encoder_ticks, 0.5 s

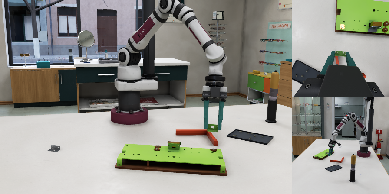R joints -35 40 98 -32 43 63, 402 222 77, 22 -10 -97, -38 -92 1, 35. Camera 1318 -231 385, -95 22 -20, 23 97 1
1645,2505,3158,1688,2537,2761,35

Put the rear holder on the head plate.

1793,2544,3093,1688,2501,2618,25
